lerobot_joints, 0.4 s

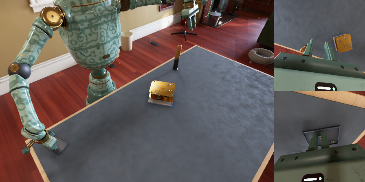R joints 35 57 -57 51 107 -74 -108, 372 -539 18, -6 13 -99, -92 -40 0, 11. L joints 89 70 -66 101 118 -122 74, 485 437 442, 30 14 -94, 10 -99 -12, 33. Torso joints 417. Base. Camera 1026 -527 866, -54 50 -68, 68 74 0
{"right_j1.pos": 35.3, "right_j2.pos": 57.2, "right_j3.pos": -57.3, "right_j4.pos": 51.3, "right_j5.pos": 107.0, "right_j6.pos": -73.5, "right_j7.pos": -108.2, "right_grip.pos": 10, "left_j1.pos": 89.4, "left_j2.pos": 69.9, "left_j3.pos": -65.9, "left_j4.pos": 101.4, "left_j5.pos": 117.9, "left_j6.pos": -121.9, "left_j7.pos": 74.1, "left_grip.pos": 30, "t1.pos": 417.2, "forward.pos": 0.0, "left.pos": 0.0, "turn_left.pos": 0.0}

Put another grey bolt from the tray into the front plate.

{"right_j1.pos": 33.3, "right_j2.pos": 64.9, "right_j3.pos": -56.7, "right_j4.pos": 68.6, "right_j5.pos": 106.7, "right_j6.pos": -72.9, "right_j7.pos": -102.3, "right_grip.pos": 0, "left_j1.pos": 89.4, "left_j2.pos": 69.9, "left_j3.pos": -65.9, "left_j4.pos": 101.4, "left_j5.pos": 117.9, "left_j6.pos": -121.8, "left_j7.pos": 74.0, "left_grip.pos": 30, "t1.pos": 417.2, "forward.pos": 0.0, "left.pos": 0.0, "turn_left.pos": 0.0}
